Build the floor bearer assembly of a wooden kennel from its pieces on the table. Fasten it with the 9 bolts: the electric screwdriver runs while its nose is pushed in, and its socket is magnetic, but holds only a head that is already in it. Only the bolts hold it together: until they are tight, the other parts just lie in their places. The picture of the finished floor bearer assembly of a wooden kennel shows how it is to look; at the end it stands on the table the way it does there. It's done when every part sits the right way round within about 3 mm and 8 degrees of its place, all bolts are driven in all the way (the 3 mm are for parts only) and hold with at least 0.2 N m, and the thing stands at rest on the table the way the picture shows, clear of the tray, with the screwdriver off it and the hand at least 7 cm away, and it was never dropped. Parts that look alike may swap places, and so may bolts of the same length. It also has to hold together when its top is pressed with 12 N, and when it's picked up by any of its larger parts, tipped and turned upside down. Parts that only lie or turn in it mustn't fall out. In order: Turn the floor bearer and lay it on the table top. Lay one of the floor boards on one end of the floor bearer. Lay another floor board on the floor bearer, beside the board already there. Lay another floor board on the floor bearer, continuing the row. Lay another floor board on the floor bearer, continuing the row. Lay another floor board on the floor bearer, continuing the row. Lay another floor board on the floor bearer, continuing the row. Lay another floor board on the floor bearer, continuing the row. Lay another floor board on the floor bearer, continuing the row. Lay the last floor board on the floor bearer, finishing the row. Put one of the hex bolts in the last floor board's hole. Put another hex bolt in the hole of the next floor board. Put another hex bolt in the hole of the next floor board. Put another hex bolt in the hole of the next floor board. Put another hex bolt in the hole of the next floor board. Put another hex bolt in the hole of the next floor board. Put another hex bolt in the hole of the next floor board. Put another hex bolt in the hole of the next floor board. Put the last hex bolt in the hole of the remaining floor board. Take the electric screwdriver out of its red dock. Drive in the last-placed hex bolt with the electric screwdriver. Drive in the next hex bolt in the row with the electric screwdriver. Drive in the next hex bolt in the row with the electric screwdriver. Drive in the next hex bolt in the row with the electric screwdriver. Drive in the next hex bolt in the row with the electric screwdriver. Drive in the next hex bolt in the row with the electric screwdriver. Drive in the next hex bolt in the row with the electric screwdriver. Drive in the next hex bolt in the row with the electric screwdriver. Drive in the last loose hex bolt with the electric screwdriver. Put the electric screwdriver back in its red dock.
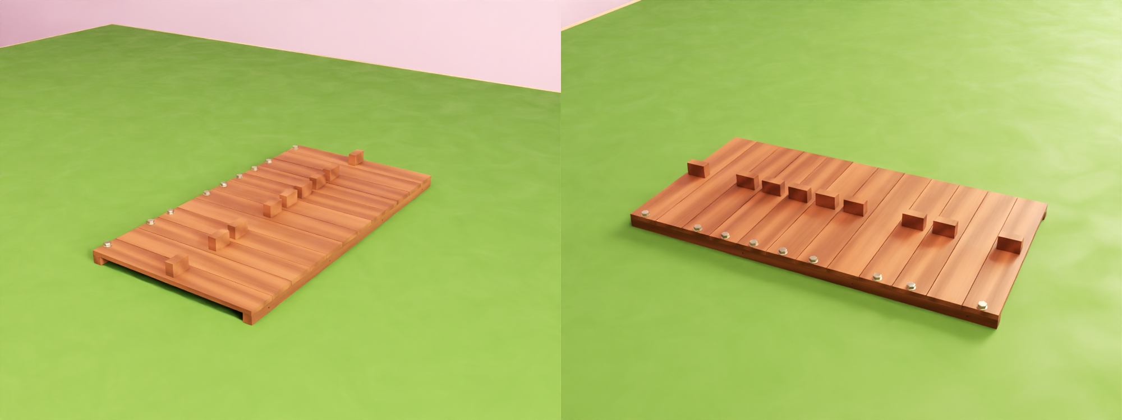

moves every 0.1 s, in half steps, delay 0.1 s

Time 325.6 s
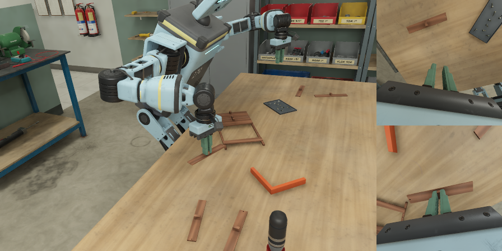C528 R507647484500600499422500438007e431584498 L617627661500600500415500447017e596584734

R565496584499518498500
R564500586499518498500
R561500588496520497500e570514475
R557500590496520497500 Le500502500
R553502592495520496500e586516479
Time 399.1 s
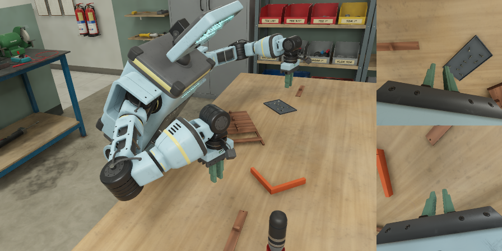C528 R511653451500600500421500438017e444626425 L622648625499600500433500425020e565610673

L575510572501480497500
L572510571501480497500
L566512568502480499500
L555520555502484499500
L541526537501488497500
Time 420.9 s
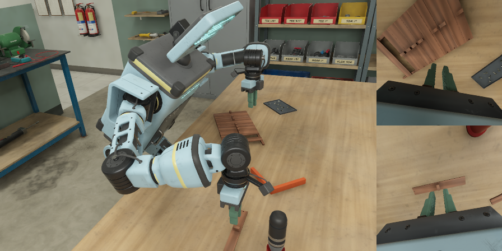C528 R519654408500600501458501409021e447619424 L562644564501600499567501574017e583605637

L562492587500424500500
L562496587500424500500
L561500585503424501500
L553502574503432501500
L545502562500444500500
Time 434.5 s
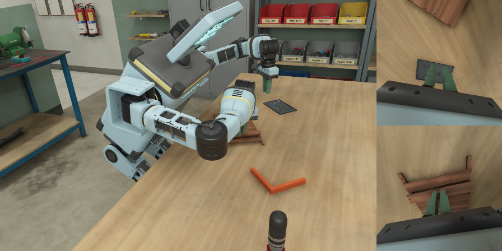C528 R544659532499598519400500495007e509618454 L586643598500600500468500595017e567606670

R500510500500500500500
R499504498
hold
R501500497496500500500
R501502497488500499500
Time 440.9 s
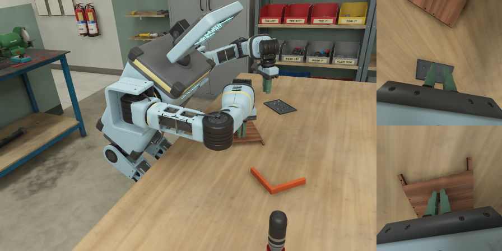C528 R544663532500600499400500494007e514614461 L586643598500600500468500595017e567606670

R500506500500500500510
R500502500
R500488500
R499468498
R494448488500504500500
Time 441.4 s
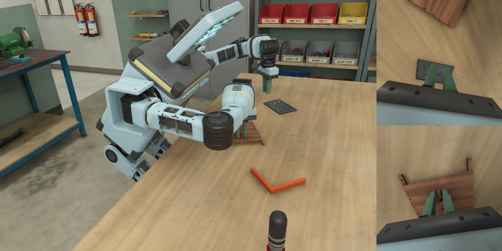C528 R544661532500600499400500494017e514614461 L586643598500600500468500595017e567606670

R486436469500508500500
R479448441500516500504
R471472416500524500500e444472430
R464490402498528501500e426464421
R463492400500528500500
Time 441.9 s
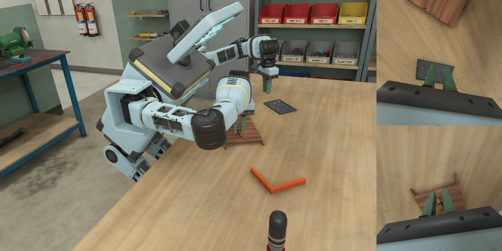C528 R539650517500600499400500508017e507606451 L586643598500600500468500595017e567606670

R464490402500528500505
R461492401501528502500
R463490400501526502497e407496444
R463492400498526501500
R462494403498528501500
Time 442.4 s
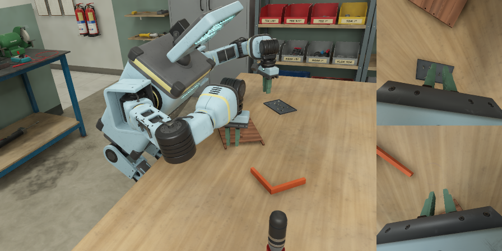C528 R529647490500600500406500533019e483604433 L586643598500600500468500595017e567606670

R462494403500528500500
R464494402500528500500
R463494400498528501500
R463494400498528501500
R464496402500528500504
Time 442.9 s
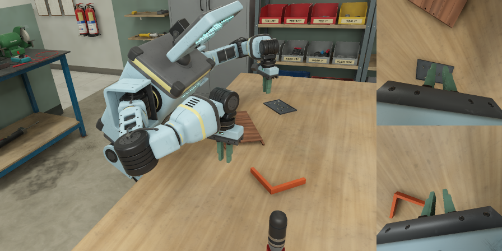C528 R519646464500600499418500557019e457605424 L586643598500600500468500595017e567606670

R464498402500528500500
R464500402500528500500
R464502402498528501497
R464504402498528501500
R464504402500528500500
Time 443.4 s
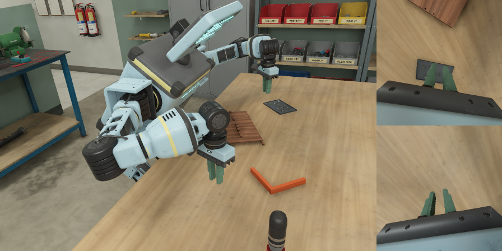C528 R509645438500600500435500576020e436607423 L586643598500600500468500595017e567606670

R464504402500526500500
R464504402498528501500
R464506402498528501500
R464506402497528499500
R464506402499528498500
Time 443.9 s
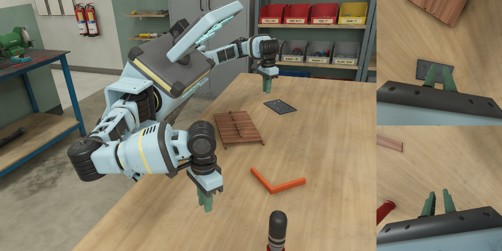C528 R499647411499600500457500590020e426608425 L586643598500600500468500595017e567606670

R464506402500528500500
R464508402498526501500
R463510400498526501500
R463510400498528501500e514494497
R464510402497528499500 Le502504499
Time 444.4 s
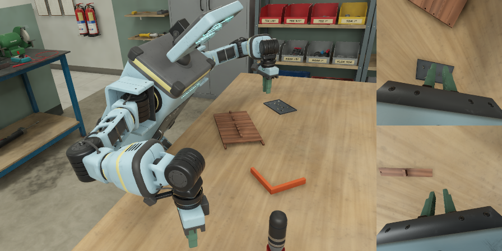C528 R488649385499600501481499598020e425608425 L586643598500600500468500595017e567606670

R464508404497528499500e532496493
R469516417498524501500 Le502506499
R480520434497518499500e536492495
R486532460498510501500 Le502506499
R496526484e506500499
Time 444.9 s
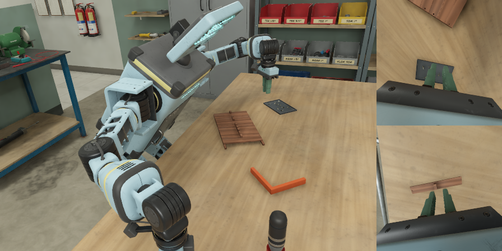C528 R480653363500600500502500600020e433608424 L586642598500600500468500595017e567606670

R501522497 Le502508499
hold
hold
hold
hold
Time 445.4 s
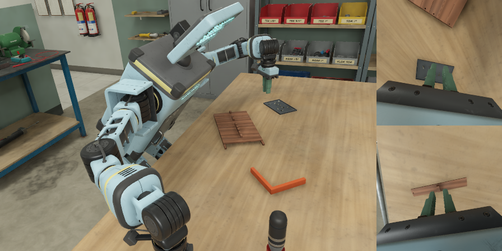C528 R480657362500600500503500600020e434609424 L586643598500600500468500595017e567606670

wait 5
R500510500
R499522498
R498528496
R499526498500502500500
R500522500
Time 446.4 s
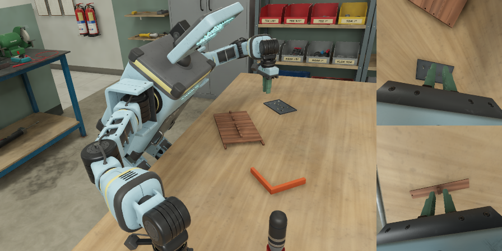C528 R480660362500600500503500600020e434610424 L586643598500600500468500595017e567606670

R500518500
R500512500
hold
hold
R500498500500500500480
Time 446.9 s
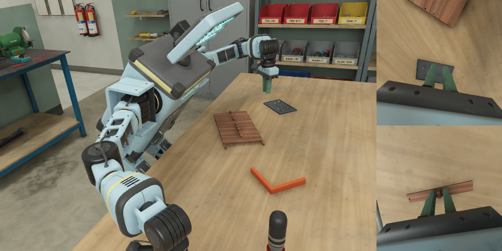C528 R480665362500600500504500600020e434611424 L586643598500600500468500595017e567606670

hold
R500500500
hold
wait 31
R500494500
R500474500
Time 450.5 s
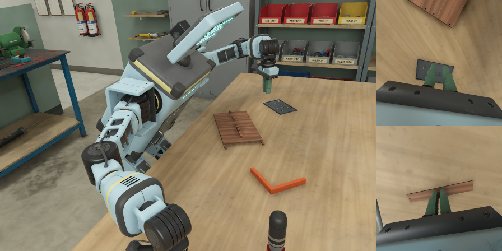C528 R480664362500600500503500600007e434611424 L586643598500600500468500595017e567606670

R503454505500498500500
R511442526500492500500
R519442551501484502500e475480504
R529462575500476504500
R535484592500472504500
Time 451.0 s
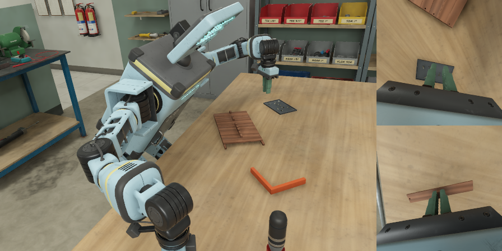C528 R482653367499600499497501600007e431608424 L586643598500600500468500595017e567606670

R540494601502470504500
R544490601502470504500
R544490599500470504500
R544490599500470504500
R542492600502470504500
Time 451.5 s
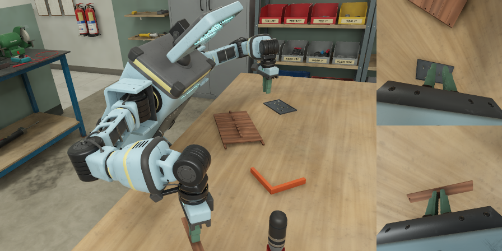C528 R493649393496600497471501596007e426608425 L586643598500600500468500595017e567606670

R542492600502470504500
R543494602499470503500e527492495
R543494602499470503500 Le500504500
R543496602499470503500
R543498602500470504500e553494493
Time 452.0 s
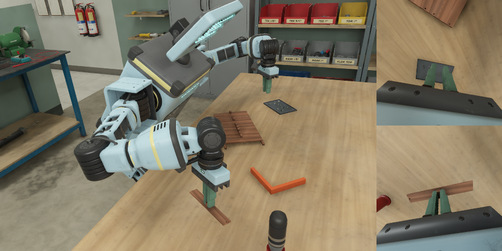C528 R504647419494600494446501584007e432607424 L586643598500600500468500595017e567605670

R542498600499470503500
R541498598497468504500
R538500597497470504500
R540502596499470503500e579492505
R541504598498470501500 Le500500500
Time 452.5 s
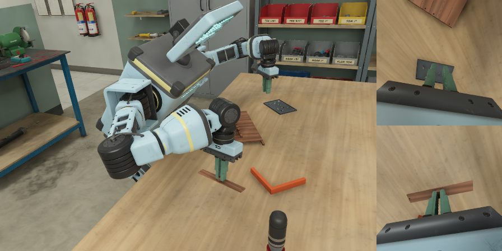C528 R515646446492599490424501565007e449606423 L586643598500600500468500595017e567606670

R541504598496470502500e587474516
R542506600498470501500e591468525
R542508600498470501500e592466532
R542506600498470501500
R542508600496470502500e599482549
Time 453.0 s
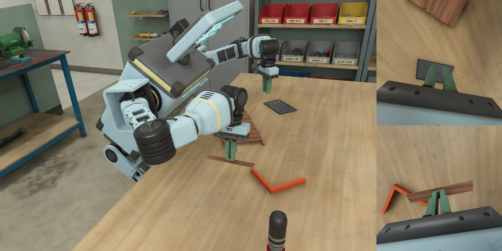C528 R526648473494599485409501542007e472599429 L586643598500600500468500595017e567606670

R544508599496470502500 Le498498501
R543510597496470500500
R539512599498470501500
R540508596497470499500
R538508593497472499500
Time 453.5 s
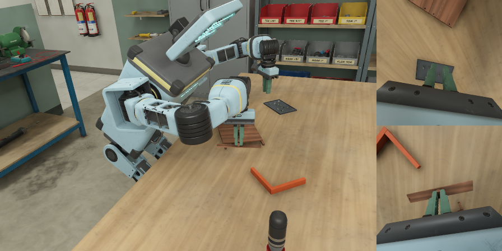C528 R536650497497598480402501517007e498596444 L586643598500600500468500595017e567606670

R534512584497476499500
R525522563497480499500e543502554
R515530539499488498500
R506528517502494499500
R503524505
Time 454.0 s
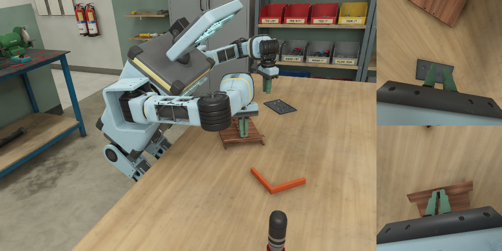C528 R544654518502597477400501495007e513598460 L586643598500600500468500595017e567606670

R500514500500500500500
hold
hold
hold
hold
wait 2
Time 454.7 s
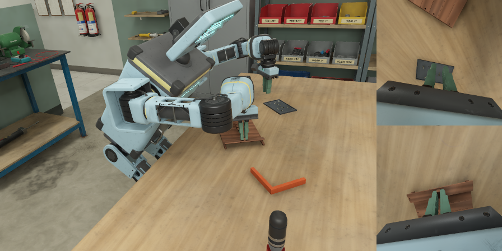C528 R545658519502598478400501494007e513599461 L586643598500600500468500595017e567606670

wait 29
R500502500
R500510500
R502516499
R503514501
R501510502
R499504503
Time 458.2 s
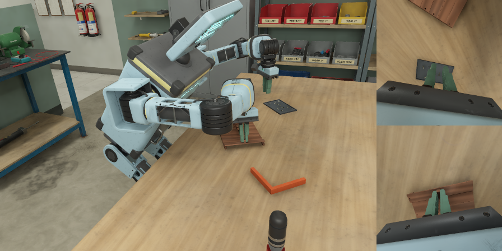C528 R545661519502598478400501494007e513601461 L586643598500600500468500595017e567606670

R499502503
R499500503504502500500
R499502503509502500500
R500502500516500501500
R500502500521500503500
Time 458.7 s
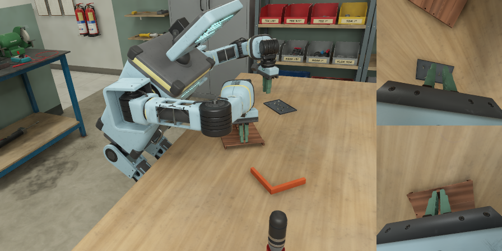C528 R545662520502598482400501494007e513602460 L586643598500600500468500595017e567606670

R500504500521500503500
R500504500518500500500
R500508500512500501500
R500508500507500501500
R500508500
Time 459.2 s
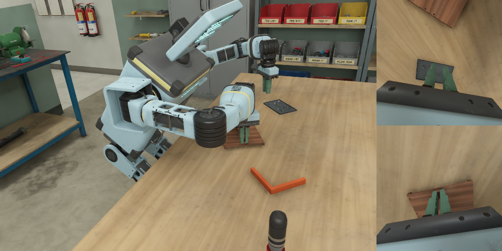C528 R545662519501600498400500494007e508606453 L586643598500600500468500595017e567606670

hold
hold
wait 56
R500508500498500501515 L504502495501498493503
R500508500498500501510 L515508490506494481500
R502492499 L528516481514486466493
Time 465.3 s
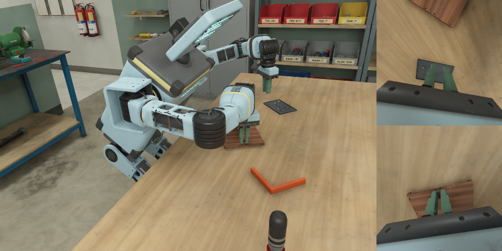C528 R545663520501600499400500494017e508607453 L586643598502600501468500595020e567606670

R502474499 L539526471522478451500
R497452490500498500500 L544532464527474443500e546498423
R489436479500494500500 L546538463529476443500e548484408
R478438457500490500500 L538542469525480452500e540478415
R466458434500484500500 L524546481518486469500e526488437
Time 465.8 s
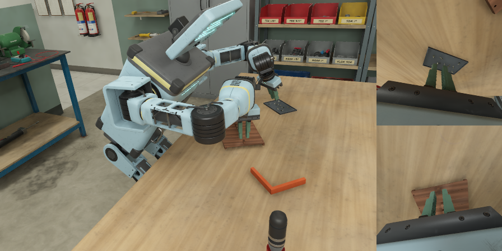C528 R544654517501600498400501492017e506602451 L596650590541588524451499587013e577605654

R461468419500480500500 L512538489508494485500e512492462
R457474414500478500500 L504532495504498494500
R456478413501476502500 L502522499e501498493
R457480412501476502500
R457484412500478500500
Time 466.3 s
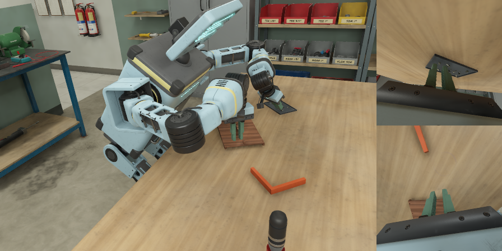C528 R534645497501600499403501474017e487599436 L600659588552578534445500583013e580604644

R456490413500478500500
R455490411500478500500
R455494411501478502500
R455498411499478503500
R456502413498478501500
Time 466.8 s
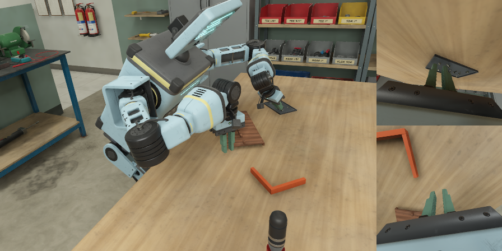C528 R522642473501600500411501455017e462601426 L600659588552579534445500583013e580603644

R462504421500478500500
R468502433500482500500
R476502447498486501500
R482502464498492501500
R490500480500496500500
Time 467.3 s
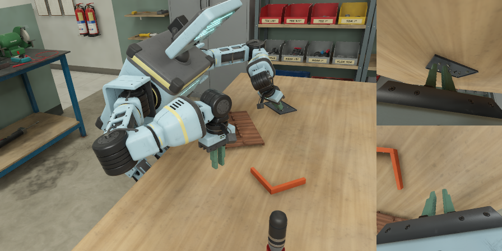C528 R512642453500600500420500440017e443603423 L600659587552579534445500583013e580603644

R496500493500498500500
hold
hold
hold
hold
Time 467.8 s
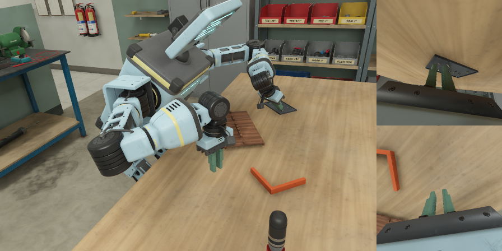C528 R511642451500600500422500438017e441604423 L600659588552579534445500583013e580603644

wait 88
L505504504
L514508511e496488509
L522512516
L522512516e495490512
L515516512
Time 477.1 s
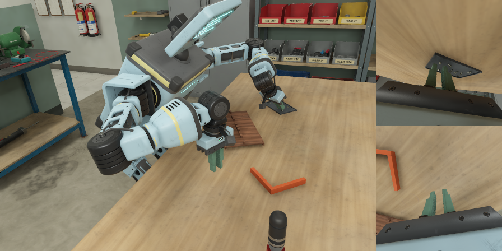C528 R511642451500600500422500438017e440602423 L603661590552579534445500583013e579602646

L509512504
L504512503500498500500
L501512502
L500508500
L500506500
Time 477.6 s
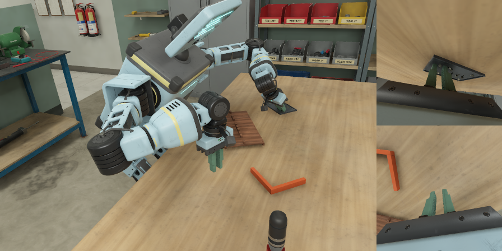C528 R511642451500600500422500438017e440603423 L605664591552578535444500583013e579603647

L500506500498500501487
hold
hold
hold
hold
hold
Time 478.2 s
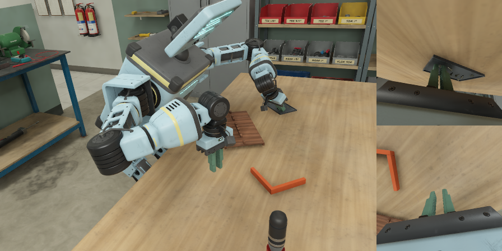C528 R511642451500600500422500438017e440603423 L605664591551578535444500583006e579603647

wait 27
L501492497
L501476497
L496456493499502503500
L491446487496504506500
L478454462489508519500
L462470434483512533500
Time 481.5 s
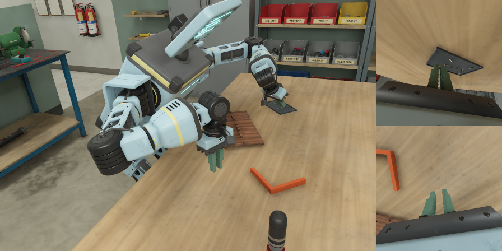C528 R511642451500600500422500438017e440603423 L604656590550580532445500584006e579599648

L453480416479516542500e509486469
L451484413478518545500
L451488413479518547500
L450492411482518548500
L452494410482518548500e512510449
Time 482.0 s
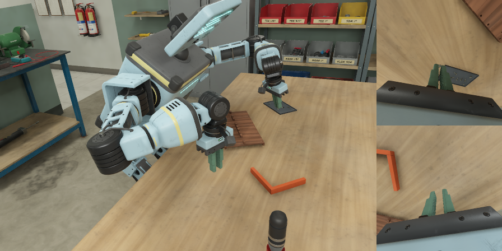C528 R511642451500600500422500438017e440602423 L592650569520597512458498591006e581597640

L451496413483518547500
L451500413486518547500
L453506412486516547500
L453512412489516548500e502534420
L453514412490516547500
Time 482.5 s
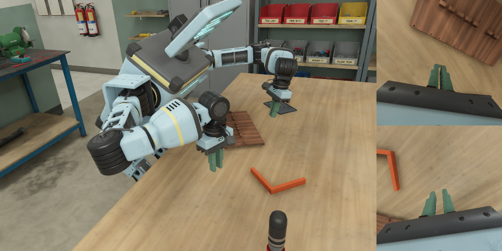C528 R511642451500600500422500438017e441603423 L579650545477597498475496597006e584603623

L454514414492516547500
L455518420494516546500
L465522435496514536500
L473530455497510526500e484530441
L486530478
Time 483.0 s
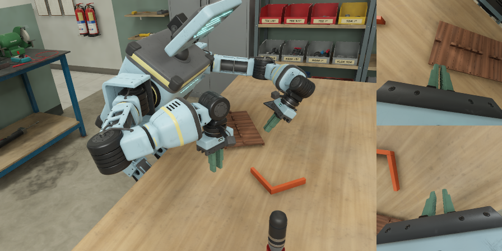C528 R511642451500600500422500438017e440602423 L567654523439579499492495600006e580614598

L495528491500500504500
L501516497
L500508500
hold
hold
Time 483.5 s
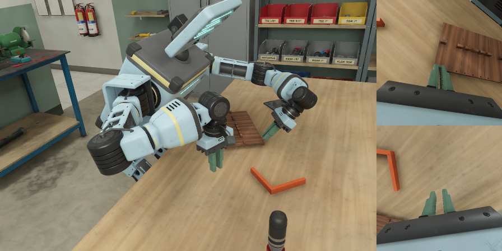C528 R511642451500600500422500438017e440603423 L565660520434575500494495600006e579617594

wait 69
L500502500
L502508499497502499500
L502512499495502498500
L500510500
L500508500
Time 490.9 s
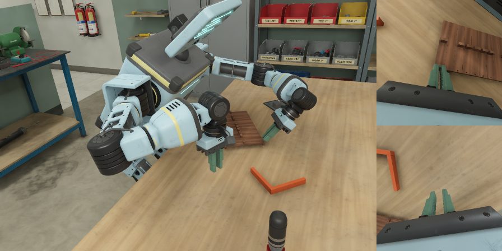C528 R511642451500600500422500438017e440603423 L565661520435576499495497600006e579618595

L498506501
L498506501
L498504501
hold
hold
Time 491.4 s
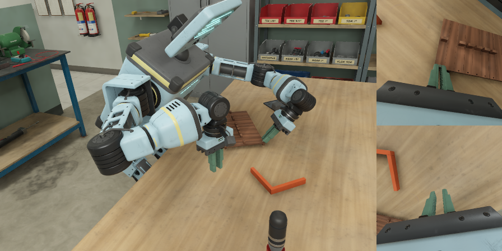C528 R511642451500600500422500438017e440603423 L565663520435576498495497600006e579619595

L500500500
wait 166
L500502500
L500506500
L500506500500500500514
L500502500500500500507
hold
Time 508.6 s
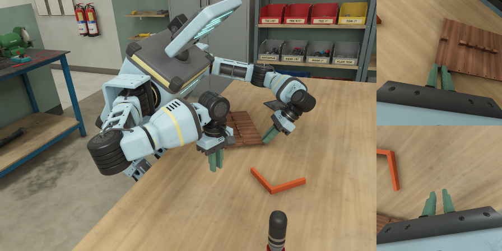C528 R511642451500600500422500438017e440603423 L565663520435576498495497600017e579620595

hold
hold
hold
L500494500
L500476500
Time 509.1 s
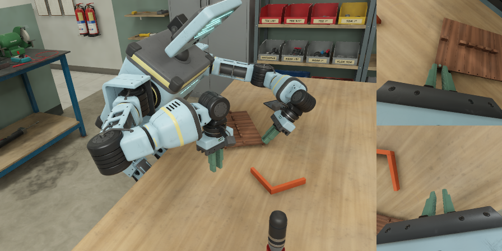C528 R511642451500600500422500438017e440603423 L565663520435576498495497600013e579620595

L503462505501492497500
L506458517501474493500e518474554
L513468534503452487500
L520478548506432481500
L522488556510420479500e510468630
